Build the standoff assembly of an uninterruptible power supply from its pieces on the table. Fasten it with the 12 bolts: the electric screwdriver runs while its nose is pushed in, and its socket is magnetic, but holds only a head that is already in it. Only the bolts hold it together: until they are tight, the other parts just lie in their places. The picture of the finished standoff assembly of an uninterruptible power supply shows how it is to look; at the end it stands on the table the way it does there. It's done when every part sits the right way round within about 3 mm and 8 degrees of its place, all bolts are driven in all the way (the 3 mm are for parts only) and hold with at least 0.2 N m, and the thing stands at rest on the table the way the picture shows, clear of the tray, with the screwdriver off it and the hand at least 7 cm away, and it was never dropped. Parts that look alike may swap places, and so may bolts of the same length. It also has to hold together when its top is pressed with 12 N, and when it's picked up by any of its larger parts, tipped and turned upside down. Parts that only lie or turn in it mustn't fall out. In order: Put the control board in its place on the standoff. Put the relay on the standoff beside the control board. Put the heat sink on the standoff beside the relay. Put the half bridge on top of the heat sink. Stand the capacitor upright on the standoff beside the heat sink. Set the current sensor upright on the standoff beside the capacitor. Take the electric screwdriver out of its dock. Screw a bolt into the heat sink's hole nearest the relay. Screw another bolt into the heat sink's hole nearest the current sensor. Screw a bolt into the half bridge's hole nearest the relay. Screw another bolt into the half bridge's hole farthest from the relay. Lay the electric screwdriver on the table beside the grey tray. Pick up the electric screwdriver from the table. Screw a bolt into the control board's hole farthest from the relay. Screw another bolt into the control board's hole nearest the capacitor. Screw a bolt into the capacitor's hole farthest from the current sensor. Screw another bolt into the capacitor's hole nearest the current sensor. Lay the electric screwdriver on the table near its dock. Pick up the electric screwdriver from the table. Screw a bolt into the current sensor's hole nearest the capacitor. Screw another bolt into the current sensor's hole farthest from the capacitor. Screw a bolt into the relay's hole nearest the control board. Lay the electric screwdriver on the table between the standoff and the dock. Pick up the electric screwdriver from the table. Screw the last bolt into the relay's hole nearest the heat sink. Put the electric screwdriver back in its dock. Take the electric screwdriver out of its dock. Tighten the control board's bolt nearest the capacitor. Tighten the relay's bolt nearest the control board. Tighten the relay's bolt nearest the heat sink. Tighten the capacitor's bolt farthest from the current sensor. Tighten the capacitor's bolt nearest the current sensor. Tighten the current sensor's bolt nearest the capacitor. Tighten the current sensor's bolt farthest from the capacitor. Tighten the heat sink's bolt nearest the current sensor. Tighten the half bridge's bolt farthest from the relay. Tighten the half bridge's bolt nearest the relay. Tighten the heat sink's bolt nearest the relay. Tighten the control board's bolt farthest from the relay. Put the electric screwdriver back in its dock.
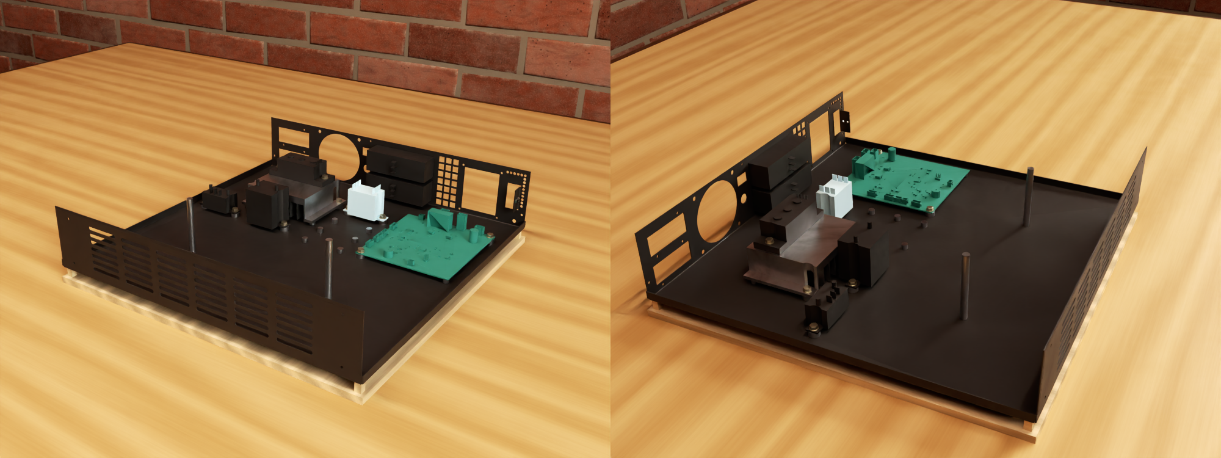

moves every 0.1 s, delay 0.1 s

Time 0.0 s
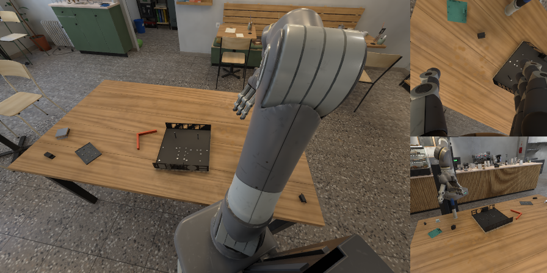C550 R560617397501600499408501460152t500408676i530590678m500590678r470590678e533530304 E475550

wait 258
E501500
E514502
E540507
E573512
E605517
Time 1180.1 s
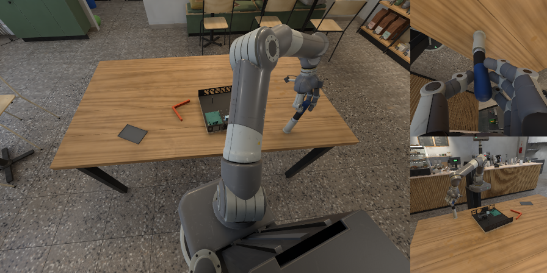C557 R624649392523593471579500562026t500480672i530517675m500530677r470517674e532560354 E478557

Rt500516494i500496499m500479495r500496500
R500501499t500516494i500496499m500478494r500496499
Rt500516494m500477494
Rt500516494i500497500m500476494
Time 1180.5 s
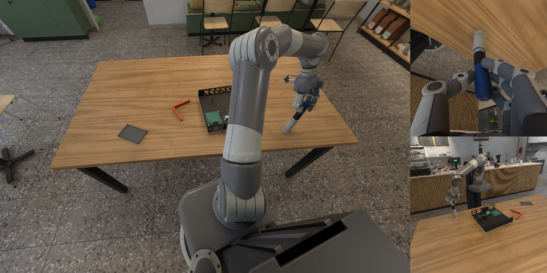C557 R623649392523593471578499562026t500482673i530512674m500531678r470512674e532559353 E478557

Rt500517494r500498500
Rm500475493
Rt500517493i500498500m500474493r500498500
Rt500518493r500498500
Rm500473493
Rm500473492
R500502500t500518492i500499500m500472492
Rr500498500
hold
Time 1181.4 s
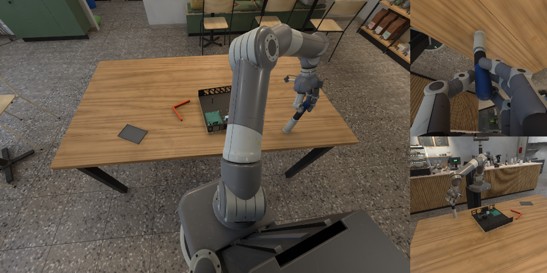C557 R623649392523593471579499562025t500483674i530508674m500531679r470509674e532559353 E478557

Rr500499500
hold
Rm500471491
hold
hold
hold
Rr500501500
hold
hold
hold
hold
hold
hold
Rr500499499
hold
hold
hold
hold
Rr500500501
hold
hold
hold
Rm500472491r500499499
hold
Rm500471491
Rr500501500
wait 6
Rr500501501
Rm500470490
Rm500472491r500499499
Rr500498499
hold
Rm500471491r500501501
hold
hold
Rm500472491r500498499
hold
hold
Rm500471490r500501500
hold
hold
Rm500472491r500499499
hold
hold
Rm500471490r500501501
hold
hold
Rm500472491r500498499
hold
hold
Rm500470490r500501501
hold
Rr500502501
Rt500517493m500472491r500498499
Rr500498499
hold
hold
Rt500518492m500470490r500502501
hold
hold
Rt500517493m500472491r500498499
hold
hold
hold
Rt500518492m500470490r500502501
hold
hold
Rt500517493m500472491r500498499
hold
hold
hold
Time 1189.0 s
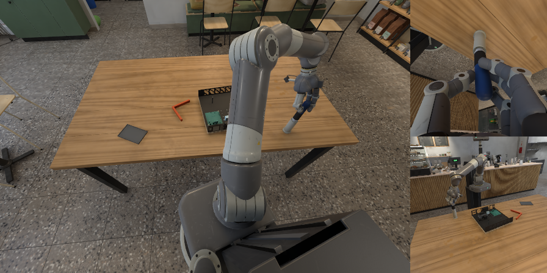C557 R623649392523593471579500562025t500483674i530508674m500531679r470509674e532559353 E478557

Rm500470490r500502501
Rt500518492
hold
Rt500517493m500472491r500498499
hold
hold
hold
Rt500518492m500470489r500502501
hold
hold
Rt500517493m500472491r500498499
hold
hold
hold
Rm500470489r500502501
hold
Rt500518492r500503501
Rt500517493m500471490r500498499
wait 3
Rm500470489r500502501
Rr500503501
Rt500518492
Rt500517493m500471490r500498499
hold
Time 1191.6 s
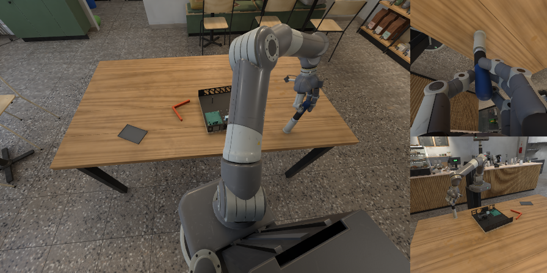C557 R623649392523593471579500562025t500482674i530508674m500531679r470510675e532559353 E478557

hold
hold
Rm500470489r500502501
hold
hold
Rm500471490r500498499
hold
hold
hold
Rm500470489r500502501
hold
hold
Rm500471490r500498499
hold
hold
hold
Rm500470489r500502501
hold
hold
Rm500471490r500498499
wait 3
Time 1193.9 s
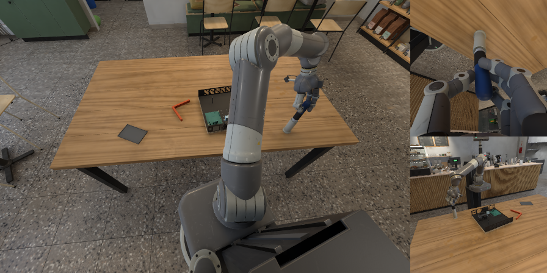C557 R623649392523593471579500562025t500482674i530508674m500531679r470510675e532559353 E478557

Rm500470489r500502501
hold
R500500500
R500497500m500471490r500498499
R500492500
R501485501t500518493i500499500r500497499
R502478501
R502473501t500519492m500469489r500501501
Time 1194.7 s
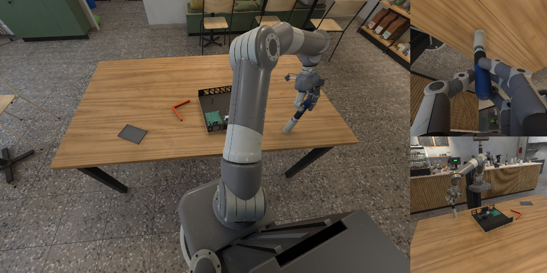C557 R623645392523593471579500562025t500482674i530508674m500531679r470509674e532558353 E478557

R501468501i500499499
R501464500t500520491m500468489e500494495
R500462501t500519492m500470490r500498499
R498462503
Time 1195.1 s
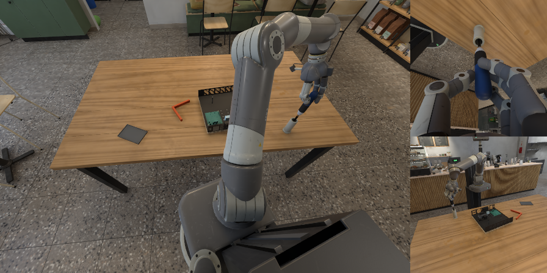C557 R624630392523593471578500562025t500482675i530506673m500531679r470509675e533555349 E478557

R493467504
R484474506500499500500m500468489r500501501
R473484510t500519491m500467488r500502501
R463492514500498499500
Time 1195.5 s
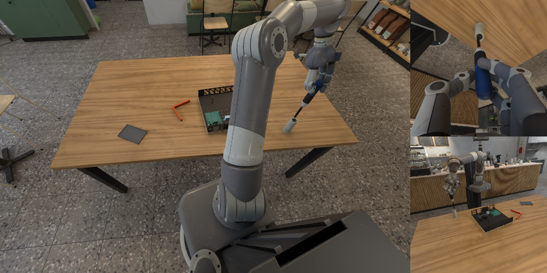C557 R619617395523593472578499563025t500483675i530506673m500531679r470509675e530552346 E478557

R457499516500498499500t500518492m500469490r500497499
R453503516501498499500r500497498
R451505517501497500500
R450504517501497500500t500519491m500467488r500502501
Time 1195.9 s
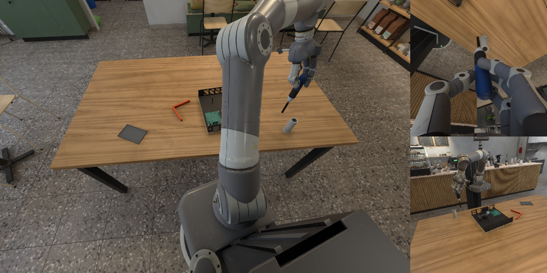C557 R603617401525593474576498565025t500483675i530506673m500531680r470508674e521549344 E478557

R450504517501498500500
R450503517500498500500r500503502
R451502516500497499500e476503497
R451502515501497499500t500519492m500469489r500496498
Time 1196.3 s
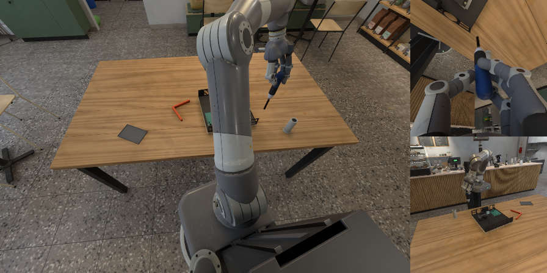C557 R581619409527593476573497568025t500483674i530506673m500531680r470510675e511548342 E478557

R450502513501497500500
R450501513501497500500r500496498
R449500512501497499500t500519491m500467488r500502501
R447499510r500503502
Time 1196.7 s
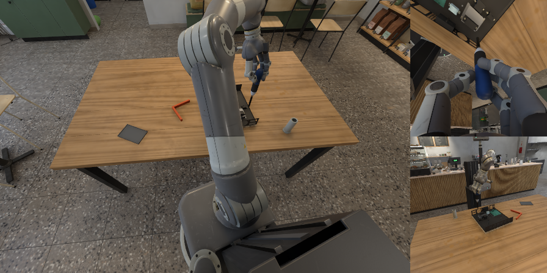C557 R556620416530593479570494572025t500483675i530506673m500531680r470507674e498549338 E478557

R448499509501498500500
R452501512501497500500
R456507512500497500500t500518492m500469490r500496498
R460515511500498499500
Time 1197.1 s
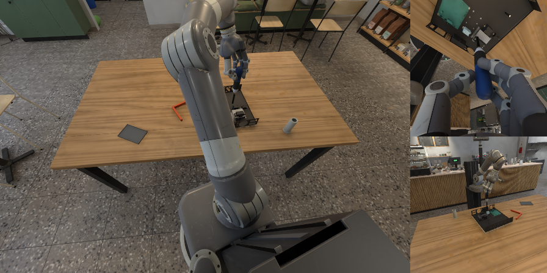C557 R534621421531593481567492574025t500483675i530506673m500531680r470510676e491552338 E478557

R468524508e481514504
R476531505501499500500t500520491i500499500m500467488r500502501
R485532503
R492528501500499500500
